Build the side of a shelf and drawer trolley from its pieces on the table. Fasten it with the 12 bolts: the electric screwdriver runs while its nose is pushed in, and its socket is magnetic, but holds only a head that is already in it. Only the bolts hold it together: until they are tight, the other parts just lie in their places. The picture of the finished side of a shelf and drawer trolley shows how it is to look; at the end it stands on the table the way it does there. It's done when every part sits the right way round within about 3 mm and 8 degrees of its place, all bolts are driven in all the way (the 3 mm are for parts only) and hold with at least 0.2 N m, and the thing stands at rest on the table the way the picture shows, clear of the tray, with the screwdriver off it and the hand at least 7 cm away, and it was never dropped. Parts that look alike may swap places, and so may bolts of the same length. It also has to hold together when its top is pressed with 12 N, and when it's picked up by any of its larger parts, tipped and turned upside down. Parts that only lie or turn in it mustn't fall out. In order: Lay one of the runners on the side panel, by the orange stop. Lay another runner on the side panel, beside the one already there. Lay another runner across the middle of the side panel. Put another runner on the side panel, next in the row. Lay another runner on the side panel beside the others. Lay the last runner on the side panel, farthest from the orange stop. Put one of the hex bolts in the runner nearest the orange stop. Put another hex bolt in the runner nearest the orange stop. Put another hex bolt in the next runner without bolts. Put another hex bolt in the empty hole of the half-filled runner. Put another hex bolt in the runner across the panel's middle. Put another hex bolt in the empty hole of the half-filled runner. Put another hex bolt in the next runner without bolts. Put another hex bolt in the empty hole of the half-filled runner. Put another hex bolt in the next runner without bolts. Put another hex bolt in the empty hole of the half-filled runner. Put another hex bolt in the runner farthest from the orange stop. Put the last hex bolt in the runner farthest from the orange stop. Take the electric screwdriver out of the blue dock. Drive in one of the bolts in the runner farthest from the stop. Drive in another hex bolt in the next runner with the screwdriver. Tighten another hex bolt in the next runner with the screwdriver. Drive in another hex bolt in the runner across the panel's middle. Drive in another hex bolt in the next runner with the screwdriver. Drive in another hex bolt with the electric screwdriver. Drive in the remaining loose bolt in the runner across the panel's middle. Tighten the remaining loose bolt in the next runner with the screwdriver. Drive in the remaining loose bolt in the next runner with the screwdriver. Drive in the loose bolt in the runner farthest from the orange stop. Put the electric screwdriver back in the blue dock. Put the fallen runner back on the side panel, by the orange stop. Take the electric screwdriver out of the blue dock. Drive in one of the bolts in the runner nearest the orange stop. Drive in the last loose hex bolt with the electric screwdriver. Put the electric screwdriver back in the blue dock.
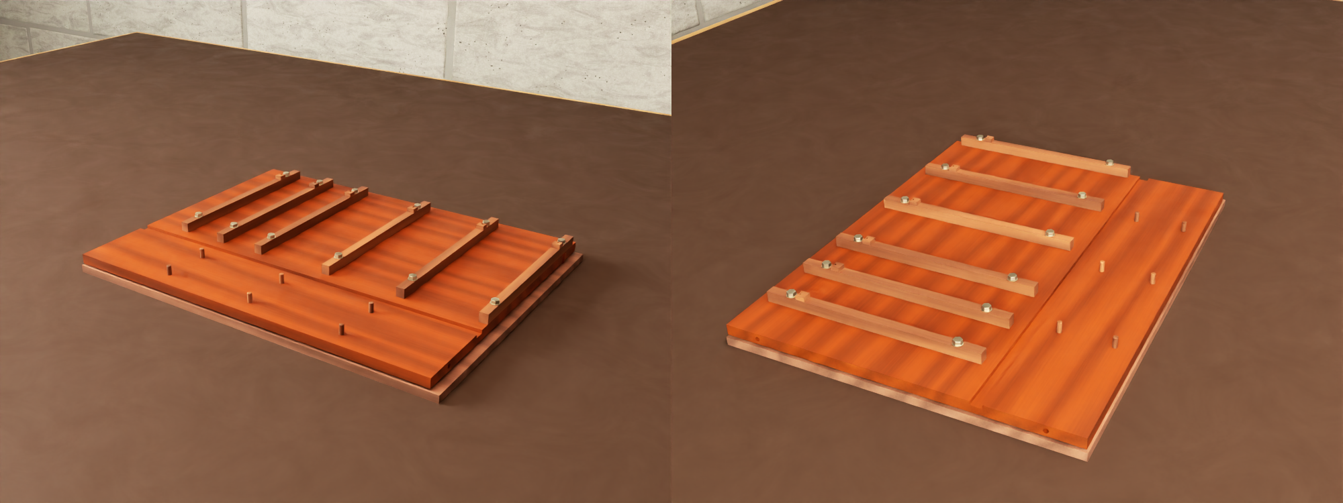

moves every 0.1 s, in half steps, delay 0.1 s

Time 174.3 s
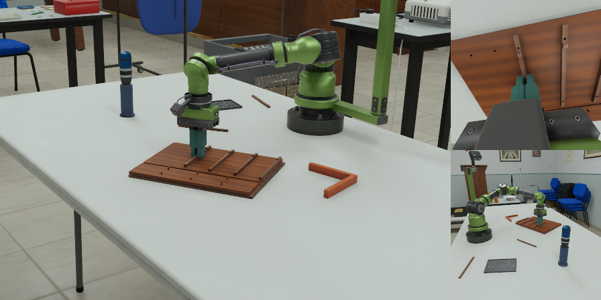C519 R486646647500600500592500462005e563576653

hold
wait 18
R498500501
hold
hold
hold
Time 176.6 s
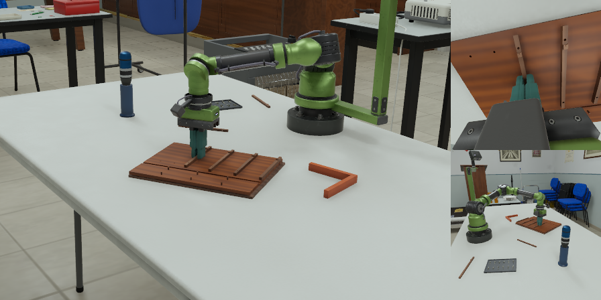C519 R486646647500600500592500461005e563577653

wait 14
R500500500500500500514
R500500500500500500510
hold
hold
hold
hold
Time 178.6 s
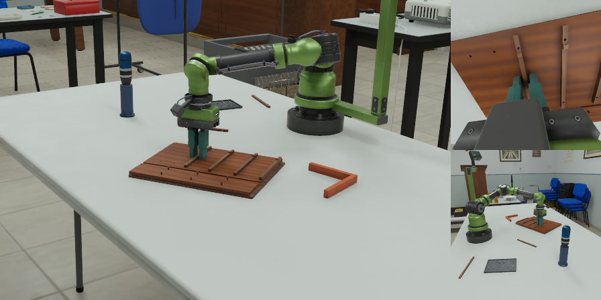C519 R486646647500600500592500461015e563577653

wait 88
R500498500
R499490502
R498474506500504500505
R495456517500510500500
R487452532500516500507
R478470550500526500500
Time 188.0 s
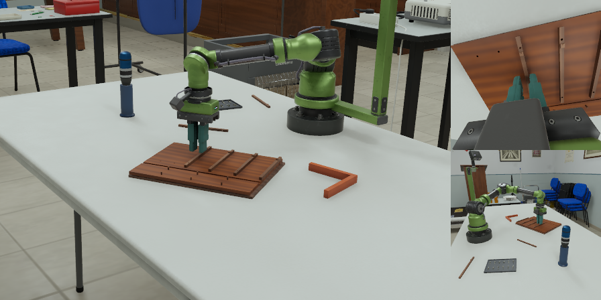C519 R485640649500600500591500458016e563573654

R477488562500534500504
R478494566500536500500
R482496566500536500505e477508502
R484500566500536500500
R486502565500536500504
